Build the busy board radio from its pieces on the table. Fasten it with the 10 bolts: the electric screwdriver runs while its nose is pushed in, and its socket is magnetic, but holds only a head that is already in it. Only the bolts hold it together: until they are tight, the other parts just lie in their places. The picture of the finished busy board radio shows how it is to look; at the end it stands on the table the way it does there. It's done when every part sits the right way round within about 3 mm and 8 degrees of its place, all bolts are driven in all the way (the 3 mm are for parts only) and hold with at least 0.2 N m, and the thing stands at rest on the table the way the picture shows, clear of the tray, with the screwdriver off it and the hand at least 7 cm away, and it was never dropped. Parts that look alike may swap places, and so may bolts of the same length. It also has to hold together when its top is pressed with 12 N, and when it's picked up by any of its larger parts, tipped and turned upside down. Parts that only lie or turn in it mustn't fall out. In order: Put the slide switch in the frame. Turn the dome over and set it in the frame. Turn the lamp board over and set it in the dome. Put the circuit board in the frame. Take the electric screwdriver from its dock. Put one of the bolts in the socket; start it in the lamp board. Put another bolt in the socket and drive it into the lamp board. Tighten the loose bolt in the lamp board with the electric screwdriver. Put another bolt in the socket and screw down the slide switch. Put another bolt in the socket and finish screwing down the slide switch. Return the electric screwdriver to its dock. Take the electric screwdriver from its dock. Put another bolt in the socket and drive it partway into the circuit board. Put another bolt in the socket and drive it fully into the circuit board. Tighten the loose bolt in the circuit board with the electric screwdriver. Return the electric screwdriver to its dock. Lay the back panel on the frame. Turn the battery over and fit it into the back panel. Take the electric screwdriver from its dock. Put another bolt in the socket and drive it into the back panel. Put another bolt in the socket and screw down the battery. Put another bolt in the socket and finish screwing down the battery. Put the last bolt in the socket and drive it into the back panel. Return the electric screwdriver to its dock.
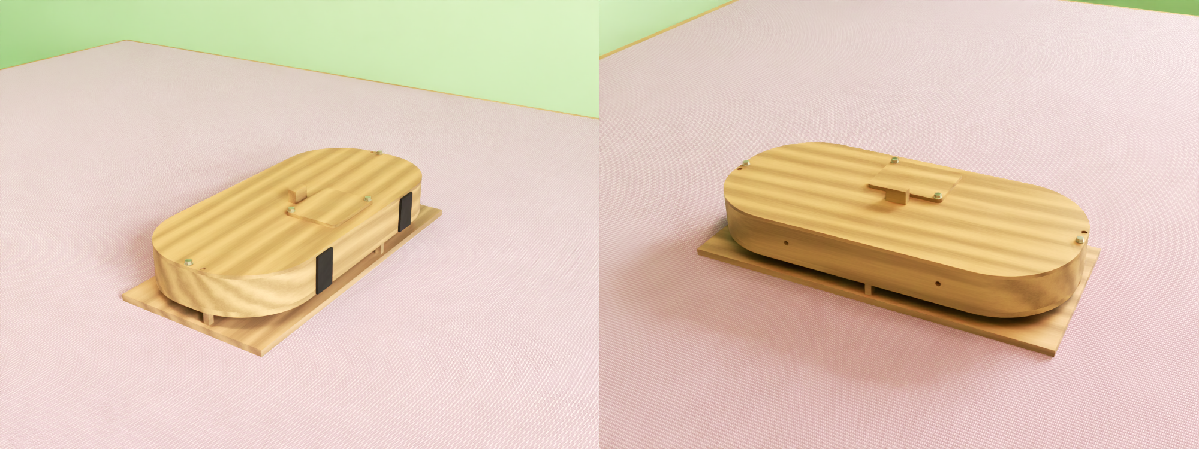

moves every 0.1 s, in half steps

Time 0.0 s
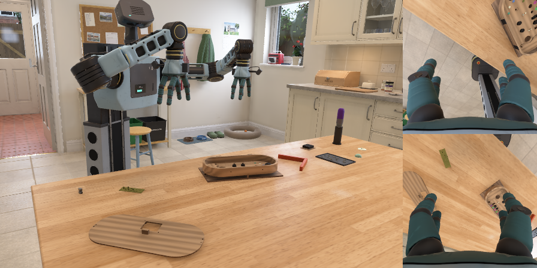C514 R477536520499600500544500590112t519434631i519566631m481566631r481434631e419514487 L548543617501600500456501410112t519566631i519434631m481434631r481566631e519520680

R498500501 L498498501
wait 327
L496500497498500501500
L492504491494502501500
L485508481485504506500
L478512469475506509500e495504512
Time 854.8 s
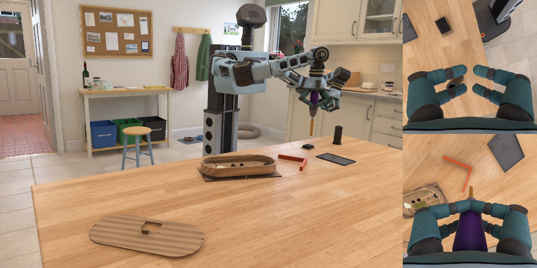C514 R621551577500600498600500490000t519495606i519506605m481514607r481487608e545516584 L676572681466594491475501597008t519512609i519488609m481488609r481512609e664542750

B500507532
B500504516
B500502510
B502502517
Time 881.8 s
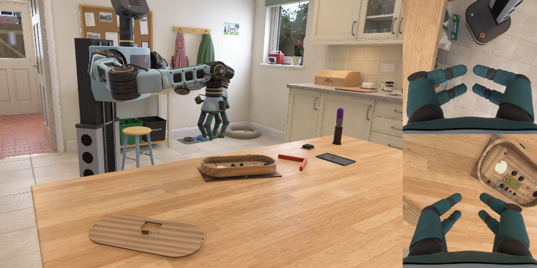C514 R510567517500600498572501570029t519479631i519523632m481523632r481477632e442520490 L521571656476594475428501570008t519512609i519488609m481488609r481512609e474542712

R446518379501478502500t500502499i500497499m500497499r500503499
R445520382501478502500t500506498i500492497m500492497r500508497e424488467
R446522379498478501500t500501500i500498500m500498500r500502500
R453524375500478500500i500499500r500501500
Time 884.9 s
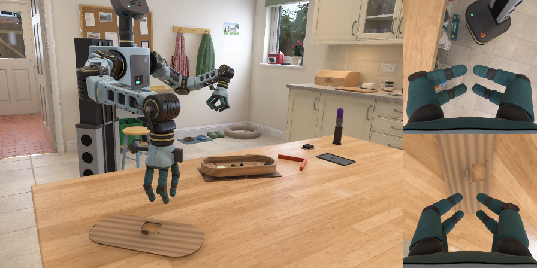C514 R477583431499600501530500595024t519480631i519520631m481520631r481480631e421520482 L521571656476594475428500570008t519512609i519488609m481488609r481512609e474542711

R489508504500548500500
R486510503500568500500
R480514502500588500500
R479518503500600500500
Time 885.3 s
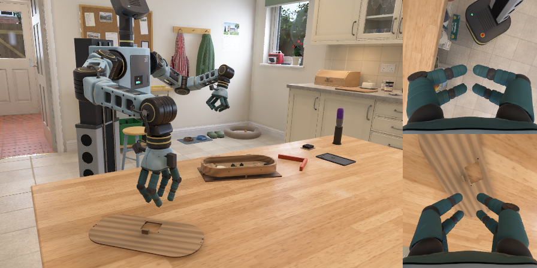C514 R475586431500600501568500574024t519480631i519520631m481520631r481480631e419520482 L521571656476594475428500570008t519512609i519488609m481488609r481512609e474542711

R477520504502608499500
R477522504502612499500e482498496
R477522504502612499500
R478522506502612499500
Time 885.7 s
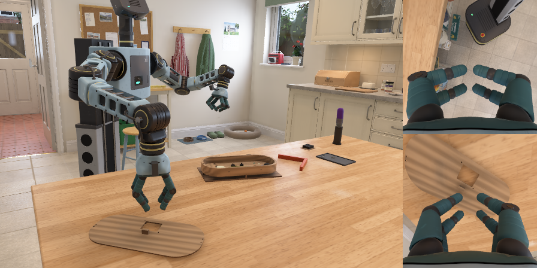C514 R471590432501600501599499517024t519480631i519520631m481520631r481480631e416520481 L521571656476594475428500570008t519512609i519488609m481488609r481512609e474543711

R476520507503612501500
R476520507503612501500
R477520504503612501500
R477522504503610501500
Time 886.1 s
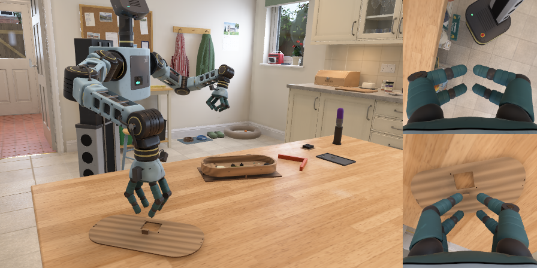C514 R468594433501600502588500452024t519480631i519520631m481520631r481480631e412520481 L521571656476594475428500570008t519512609i519488609m481488609r481512609e474543711

R479520507503610501500
R482518508502612499500
R482518508503612501500
R481520506503610501500
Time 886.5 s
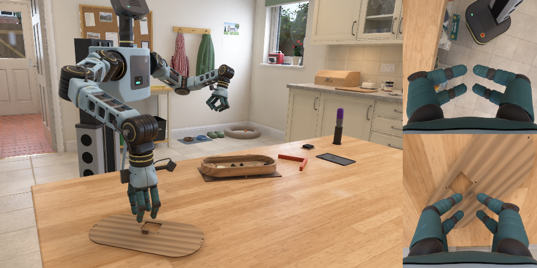C514 R466597434503600502547501412024t519480631i519520631m481520631r481480631e409520481 L521571656476594475428500570008t519512609i519488609m481488609r481512609e474543711

R478522506503606501500
R480522505501596502500
R482522505501580502500
R487518505502560499500
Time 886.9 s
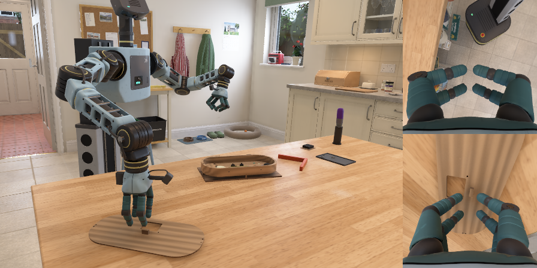C514 R463601435503600502490502401024t519480631i519520631m481520631r481480631e407521481 L521571656476594475428500570008t519512609i519488609m481488609r481512609e474543711

R490514503502538499500
R494508501500520500500
hold
hold
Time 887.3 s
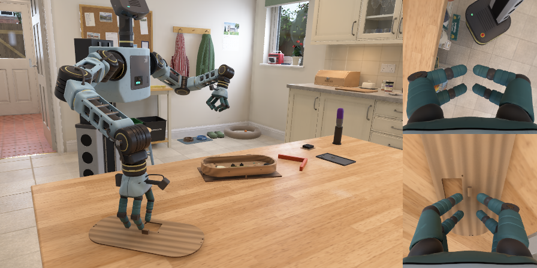C514 R462604435503600502472503404024t519480631i519520631m481520631r481480631e407521481 L521571656476594475428500570008t519512609i519488609m481488609r481512609e474543711

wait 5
R499500503
R499504503
R498510501
R498516501
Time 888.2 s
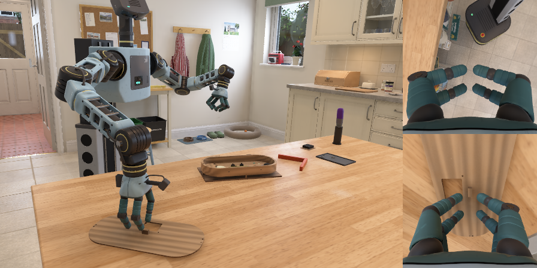C514 R462604435503600502473503404024t519480631i519520631m481520631r481480631e407521481 L521571656476594475428500570008t519512609i519488609m481488609r481512609e474543711

R499522503e514504501
R502522503
R502518503
R501512502
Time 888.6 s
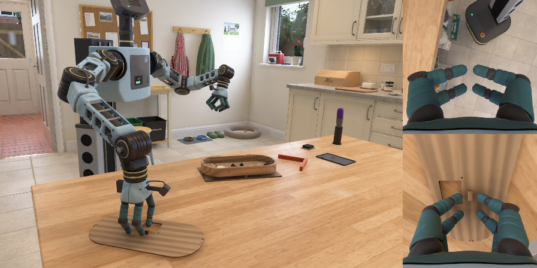C514 R463608435503600502473503404024t519480631i519520631m481520631r481480631e409522481 L521571656476594475428500570008t519512609i519488609m481488609r481512609e474543711

R501508502
hold
hold
Rt500503500i500498500m500497500r500502500
Rt500505500i500496500m500494500r500504500
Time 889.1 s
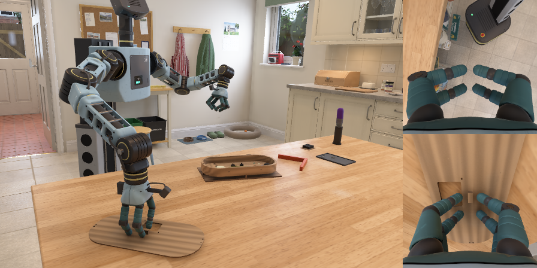C514 R463609435503600502473503404024t519480631i519520631m481520631r481480631e410523482 L521571656476594475428500570008t519512609i519488609m481488609r481512609e474543711

Rt500505500
Rt500505500i500496500m500494500r500504500
Rt500505500i500496500m500494500r500504500
Rt500505500i500496500m500494500r500504500
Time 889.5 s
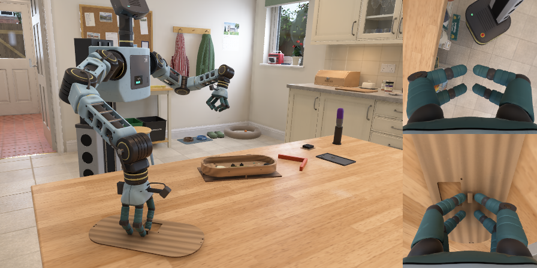C514 R463609435503600502473502404014t519486631i519516631m481515631r481484631e410523482 L521571656476594475428500570008t519512609i519488609m481488609r481512609e474543711

Rt500505500i500496501m500499500r500504501
Rt500505500i500496500m500499499r500504500
Rt500501500i500495500r500505500
Rt500499500i500497500r500505500
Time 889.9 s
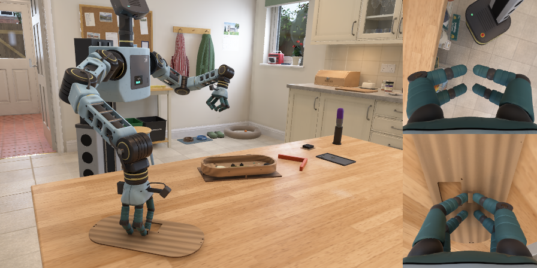C514 R463609435503600502473502404005t519490632i519512631m481515632r481489631e410523482 L521571656476594475428500570008t519512609i519488609m481488609r481512609e474543711

Ri500499500r500505500
Rr500505500
Rt500510496i500487494m500488495r500511494
Rt500521489i500471483m500472485r500525483
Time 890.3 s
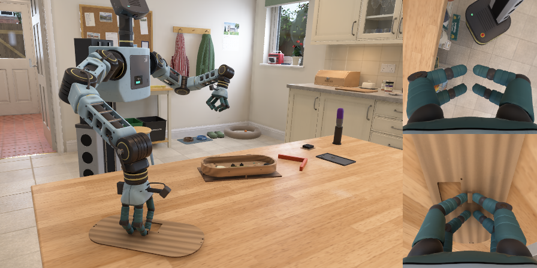C514 R463609435503600502473502404005t518490631i519511631m481513630r481496630e410523482 L521571656476594475428500570008t519512609i519488609m481488609r481512609e474543711

Rt500529481i500459469m500461472r500535470
Rt500528481i500459467m500464472r500533471
Rt500527482
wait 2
R498498501
R498494501
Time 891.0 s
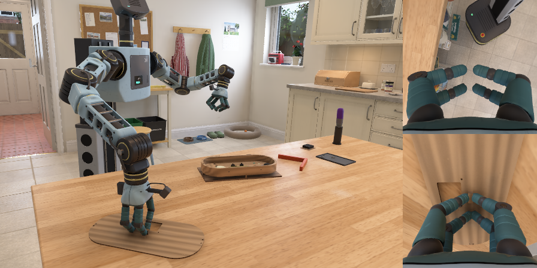C514 R463609435503600502473502404001t519493630i519510631m481508629r481499628e410523482 L521571656476594475428500570008t519512609i519488609m481488609r481512609e474543711

R498488501
R497478504
R497464504
R499450503
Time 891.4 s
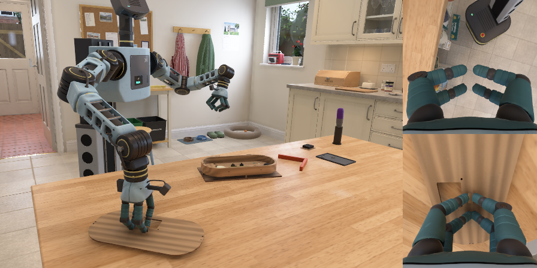C514 R463607435503600502473503404001t518493630i519510631m481508629r481499628e409521481 L521571656476594475428500570008t519512609i519488609m481488609r481512609e474543711

R500444500
R501446502
R499458503i500459467
R499468503
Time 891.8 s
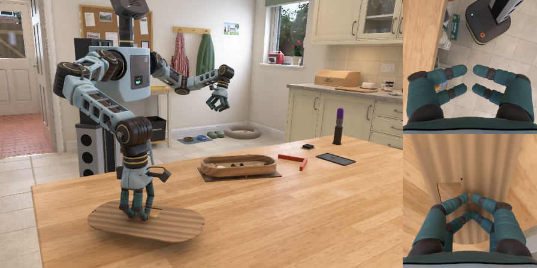C514 R463598435503600502473502404001t518493630i519510631m481508629r481499628e406518481 L521571656476594475428500570008t519512609i519488609m481488609r481512609e474543711

R498480501
hold
R498496501
Rt500526483
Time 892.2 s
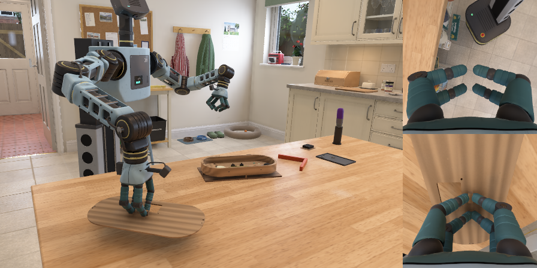C514 R463596435503600502473503404001t518493630i519510631m481508629r481499628e405517481 L521571656476594475428500570008t519512609i519488609m481488609r481512609e474543711

hold
hold
hold
hold
hold
hold
hold
hold
hold
hold
Ri500459466
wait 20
Rt500526484
hold
hold
hold
hold
hold
hold
R501496506
R506496510 Le503492505
R513494520499498498500
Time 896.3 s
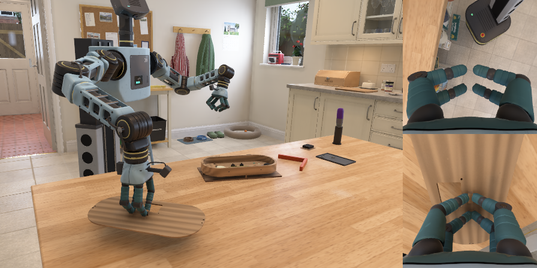C514 R463596435503600502473503404001t518493630i519510631m481508629r481499628e405517481 L521571656476594475428500570008t519512609i519488609m481488609r481512609e474542712

R523494528499496498500 Le503484510
R533492539499494498500
R544494549500492500500 Le502482508
R554494559500490500500
